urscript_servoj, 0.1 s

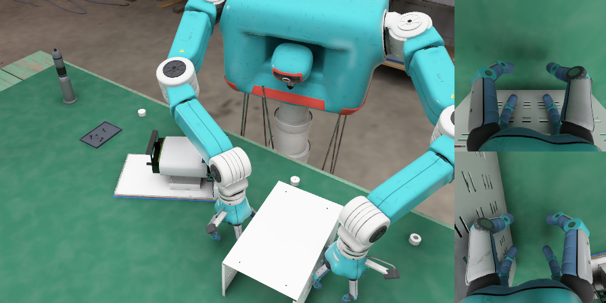R joints 79 9 -72 50 -101 78 18, 535 5 39, 1 7 -100, -80 -60 -4, 71, tips 0 -43 123, 41 0 123, 0 41 123, -41 0 123. L joints 71 43 -74 65 -93 76 72, 569 258 39, -1 -6 -100, 80 60 -4, 71, tips 0 42 123, 41 0 123, 0 -43 123, -41 0 123. Torso joints 411. Base. Camera 1118 229 848, -69 -29 -66, -39 92 0
servoj([1.3715, 0.1588, -1.2631, 0.8669, -1.7664, 1.3662, 0.3128]) # right
rq_move(112) # right
set_thumb([0.000, -0.043, 0.123]) # right
set_index([0.041, 0.000, 0.123]) # right
set_middle([0.000, 0.041, 0.123]) # right
set_ring([-0.041, 0.000, 0.123]) # right
servoj([1.2350, 0.7525, -1.2866, 1.1331, -1.6198, 1.3235, 1.2598]) # left
rq_move(111) # left
set_thumb([0.000, 0.042, 0.123]) # left
set_index([0.041, 0.000, 0.123]) # left
set_middle([0.000, -0.043, 0.123]) # left
set_ring([-0.041, 0.000, 0.123]) # left
set_torso([0.411])
set_base([0.000, 0.000, 0.0000])

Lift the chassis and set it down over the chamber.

servoj([1.3845, 0.1267, -1.2671, 0.8277, -1.7642, 1.3706, 0.3019]) # right
rq_move(110) # right
set_thumb([0.000, -0.044, 0.122]) # right
set_ring([-0.046, 0.000, 0.123]) # right
servoj([1.2450, 0.7385, -1.2938, 1.1410, -1.6273, 1.3267, 1.2757]) # left
rq_move(103) # left
set_middle([0.000, -0.047, 0.123]) # left
set_ring([-0.046, 0.000, 0.122]) # left
set_base([0.000, 0.000, 0.0007])
